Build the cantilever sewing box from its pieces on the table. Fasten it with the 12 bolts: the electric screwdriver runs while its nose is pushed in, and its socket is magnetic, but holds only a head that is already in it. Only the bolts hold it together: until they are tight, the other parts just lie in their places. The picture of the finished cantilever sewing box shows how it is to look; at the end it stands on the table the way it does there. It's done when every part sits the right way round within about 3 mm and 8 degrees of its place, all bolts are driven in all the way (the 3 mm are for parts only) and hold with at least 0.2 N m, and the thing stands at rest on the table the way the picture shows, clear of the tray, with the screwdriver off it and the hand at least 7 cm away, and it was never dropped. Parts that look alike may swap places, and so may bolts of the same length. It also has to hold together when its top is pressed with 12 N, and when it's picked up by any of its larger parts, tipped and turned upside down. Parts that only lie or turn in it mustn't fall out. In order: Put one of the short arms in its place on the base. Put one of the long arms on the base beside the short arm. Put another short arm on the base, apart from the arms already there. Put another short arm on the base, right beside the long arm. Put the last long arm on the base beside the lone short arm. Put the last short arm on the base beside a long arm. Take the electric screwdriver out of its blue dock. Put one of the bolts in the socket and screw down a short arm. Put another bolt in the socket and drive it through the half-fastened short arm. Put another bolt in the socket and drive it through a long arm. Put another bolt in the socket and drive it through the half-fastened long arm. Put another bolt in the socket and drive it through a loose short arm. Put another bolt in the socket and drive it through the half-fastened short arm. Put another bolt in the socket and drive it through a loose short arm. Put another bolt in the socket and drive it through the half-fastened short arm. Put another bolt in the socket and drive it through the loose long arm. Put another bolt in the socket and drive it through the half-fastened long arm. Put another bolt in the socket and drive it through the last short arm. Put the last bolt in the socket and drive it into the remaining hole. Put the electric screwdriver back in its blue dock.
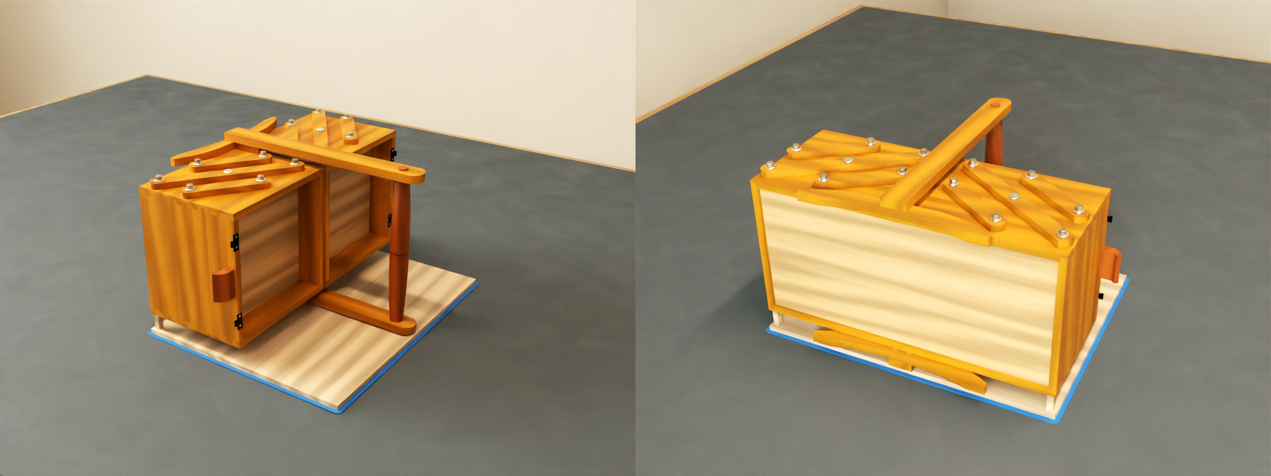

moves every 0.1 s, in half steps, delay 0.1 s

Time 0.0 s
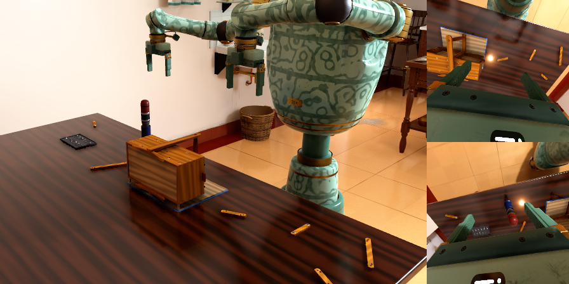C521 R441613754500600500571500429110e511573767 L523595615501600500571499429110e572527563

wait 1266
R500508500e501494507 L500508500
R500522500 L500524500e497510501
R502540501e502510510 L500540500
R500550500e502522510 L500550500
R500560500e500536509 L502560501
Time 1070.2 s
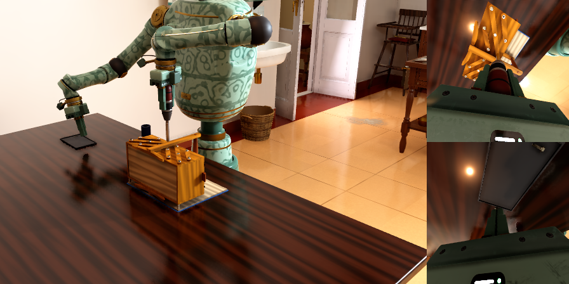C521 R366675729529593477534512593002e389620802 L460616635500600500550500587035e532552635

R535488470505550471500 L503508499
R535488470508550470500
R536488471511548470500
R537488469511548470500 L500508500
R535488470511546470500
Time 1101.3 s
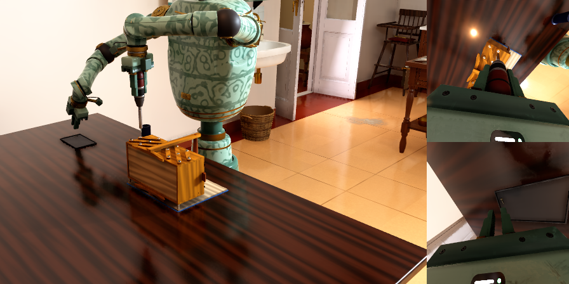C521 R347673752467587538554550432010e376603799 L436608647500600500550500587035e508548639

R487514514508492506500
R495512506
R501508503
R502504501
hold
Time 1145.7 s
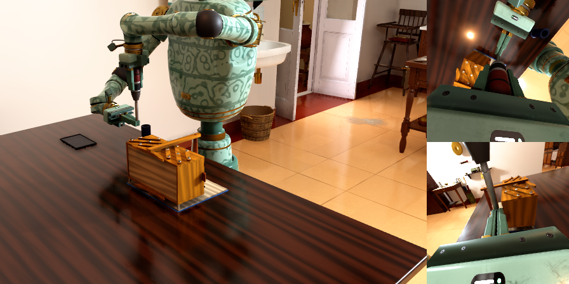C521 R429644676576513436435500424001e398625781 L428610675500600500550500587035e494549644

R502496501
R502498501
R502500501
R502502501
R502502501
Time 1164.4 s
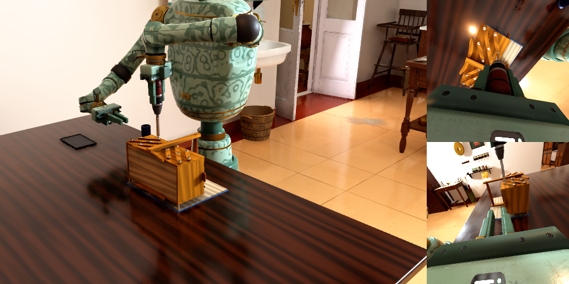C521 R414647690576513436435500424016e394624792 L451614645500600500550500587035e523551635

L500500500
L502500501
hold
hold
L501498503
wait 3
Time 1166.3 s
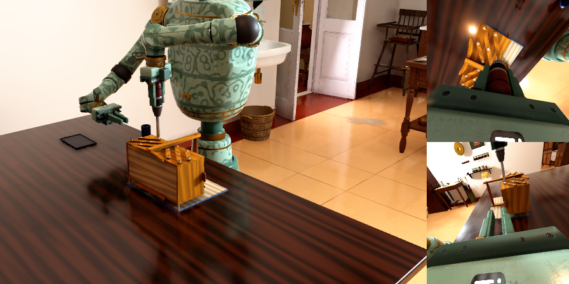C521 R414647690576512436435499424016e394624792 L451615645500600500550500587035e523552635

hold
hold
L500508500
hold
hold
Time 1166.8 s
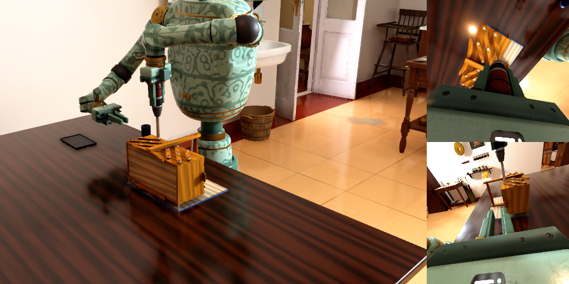C521 R414647690576512436435499424016e394624792 L451616645500600500550500587035e523552635

hold
hold
hold
hold
L502508501
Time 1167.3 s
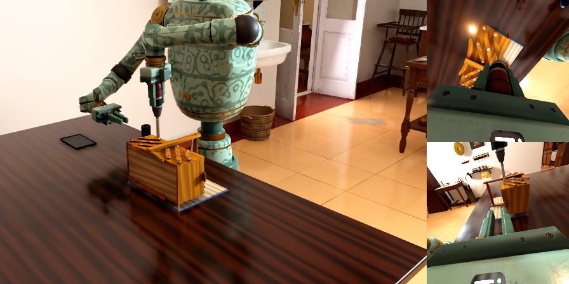C521 R414647690576512436435499424016e394624792 L451616645500600500550500587035e522552635

hold
hold
hold
hold
hold
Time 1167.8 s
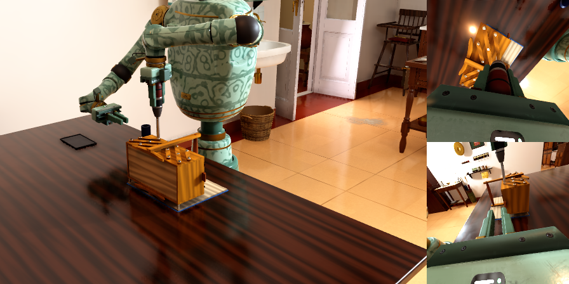C521 R414647690576512436435500424016e394624792 L451616645500600500550500587035e523552635

hold
L500508500
hold
hold
hold
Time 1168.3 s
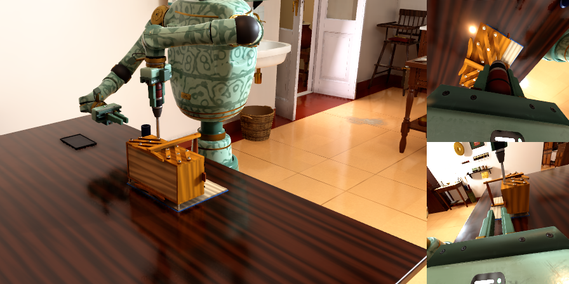C521 R414647690576513436435499424016e394624792 L451616645500600500550500587035e523552635

L501508498
hold
hold
hold
hold
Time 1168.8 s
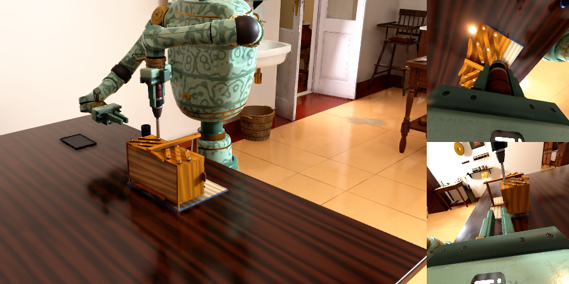C521 R414647690576512436435499424016e394624792 L451616645500600500550500587035e523552635

hold
hold
hold
hold
L500508500
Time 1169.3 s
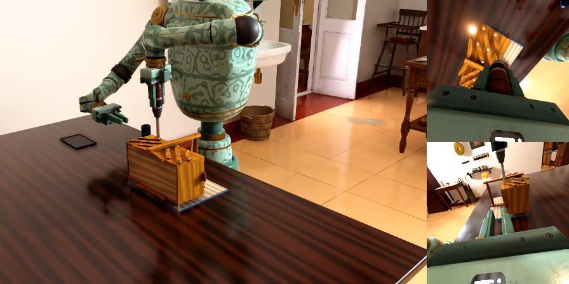C521 R414647690576512436435499424016e394624792 L451616645500600500550500587035e523552635

hold
hold
hold
hold
hold
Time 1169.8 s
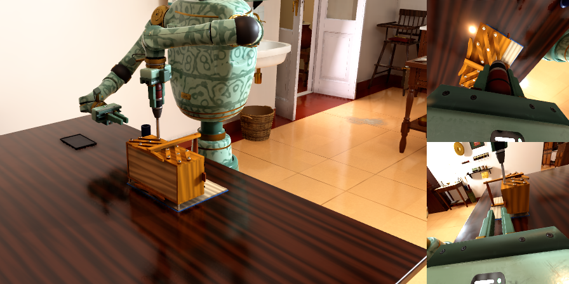C521 R414647690576512436435499424016e394624792 L451617645500600500550500587035e522552635

hold
L500508500
hold
L501508498
L501506498
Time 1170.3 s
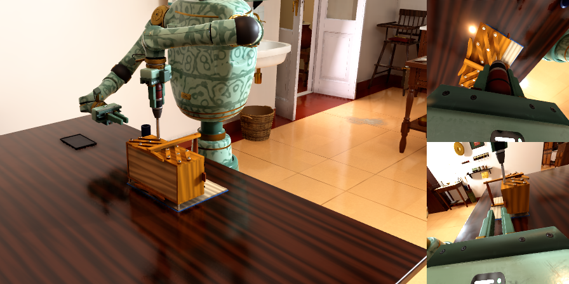C521 R414647690576512436435499424016e394624792 L451617645500600500550500587035e522552635

L503504499
L502500501
L500496500
hold
L500504500
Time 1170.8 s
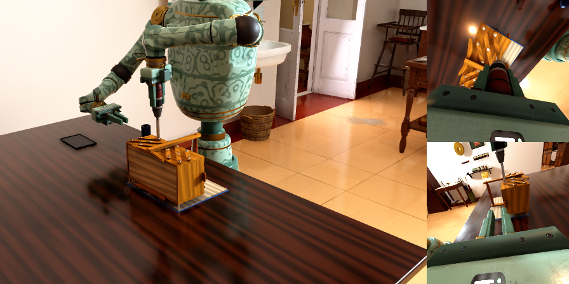C521 R414647690576512436435500424016e394624792 L451616645500600500550500587035e523552635

L500510500
L500512500
hold
hold
hold
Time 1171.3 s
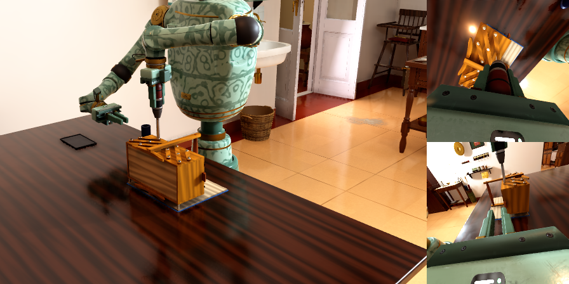C521 R414647690576513436435499424016e394624792 L451617645500600500549500587035e523553635

hold
hold
hold
hold
hold
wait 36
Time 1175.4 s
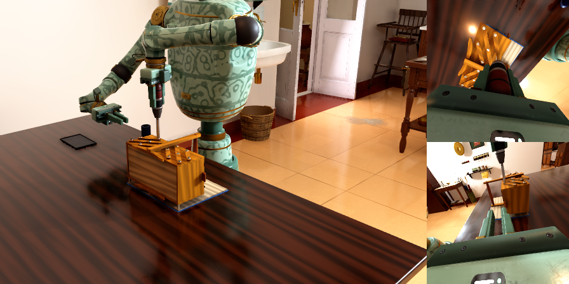C521 R414647690576512436435499424016e394624792 L451617645500600500550500587035e522552635

hold
hold
hold
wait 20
L501504498
L501500498
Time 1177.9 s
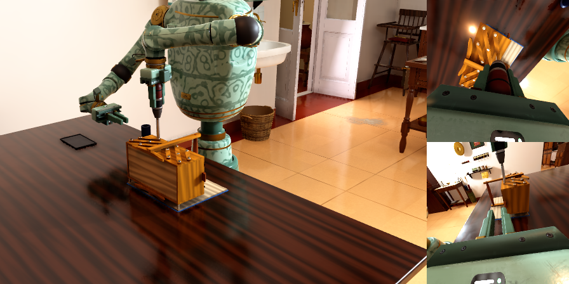C521 R414647690576512436435499424016e394624792 L451617645500600500550500587035e522552635

L501490498
L500484500
L498476508
L497470521
L490476542
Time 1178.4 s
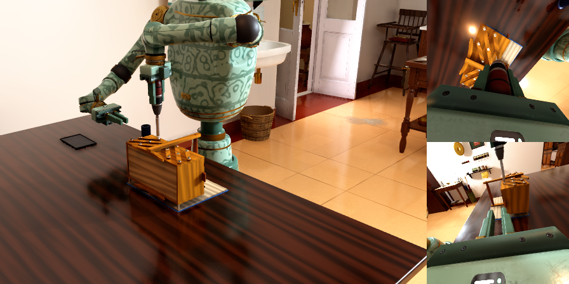C521 R414647690576513436435500424016e394624792 L451613646500600500550500587035e523551635

L482482560
L476490580
L473494596
L473496605
L472496607
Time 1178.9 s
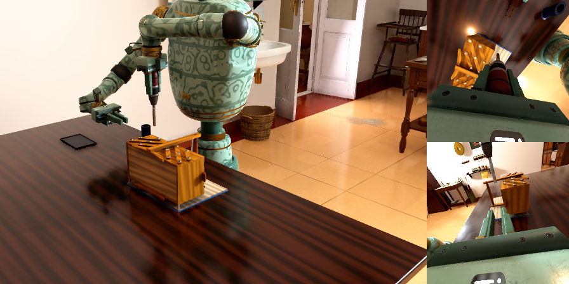C521 R414647690576513436435500424016e394624792 L445610665500600500550500587035e514549637

L472498607
L471498608
L472498607
L472498607
L473504605
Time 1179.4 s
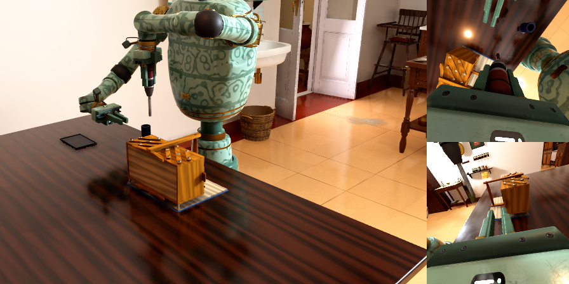C521 R414647690576513436435500424016e394624792 L437610695500600500550500587035e490549646

L472510602
L473522600
L474534599
L478542585
L481544571
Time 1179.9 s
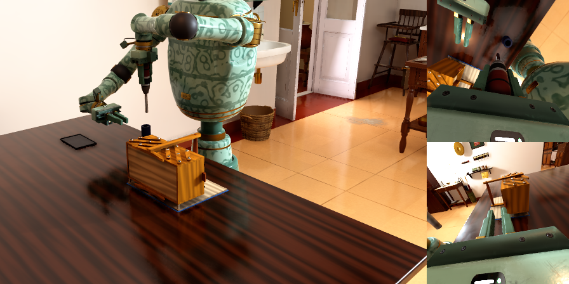C521 R414647690576512436435500424016e394624792 L431616718500600500550500587035e474553658

L484540550
L490532533
L497520516
L501512507
hold
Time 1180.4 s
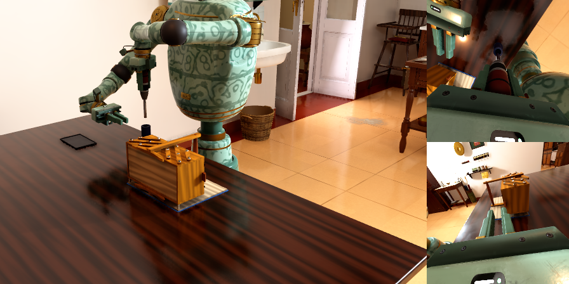C521 R414647690576512436435500424016e394624792 L428625728500600500550500587035e466560667

L500500500
hold
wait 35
L500500500
L502504501
L502510501
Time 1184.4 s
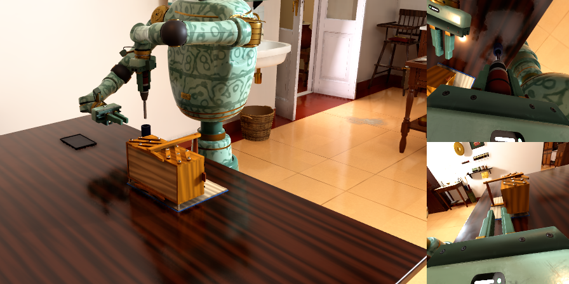C521 R414647690576512436435500424016e394624792 L428626728500600500550500587035e466560667

L502516501
L501522503
L501528503
L501536503
L502540501
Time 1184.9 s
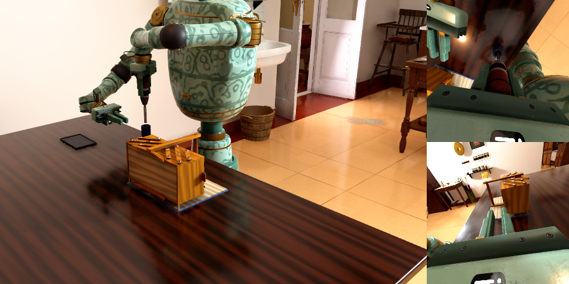C521 R414647690576512436435500424016e394624792 L428631728500600500550500587035e465563667

L502542501e499536502
L502542501
L502540501
L502536501
L502528501
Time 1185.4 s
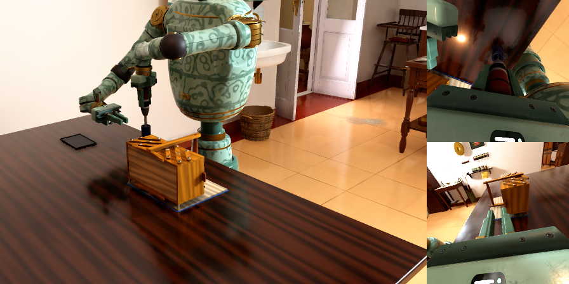C521 R414647690576512436435500424016e394625792 L428643728500600500550500587035e465571668

L502522501
L502514501
L502510501
L500504500
L500502500
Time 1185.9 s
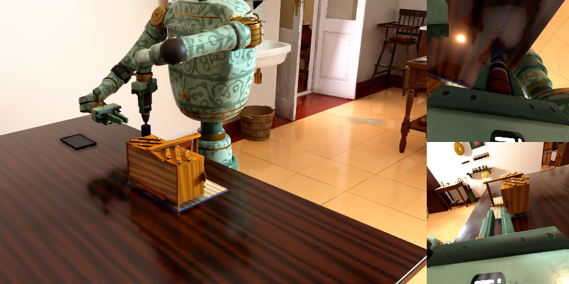C521 R414647690576513436435500424016e394625792 L428649728500600500550500587035e465575669

hold
hold
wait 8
L500500500
L500502500
L502504501
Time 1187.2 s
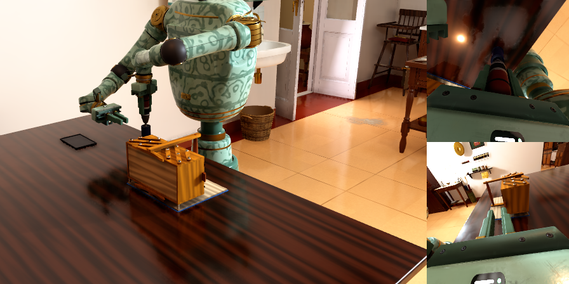C521 R414647690576512436435500424016e394625792 L428650728500600500550500587035e465576669

L502506501
L502508501
L500508500
L500508500
L502506501
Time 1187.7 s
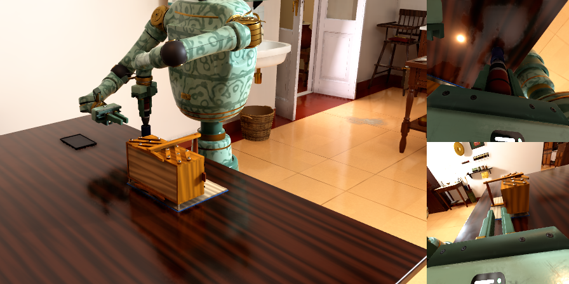C521 R414647690576512436435500424016e394625792 L428652728500600500550500587035e465577669

L502506501
L502508501
L500508500
L500508500
L502506501
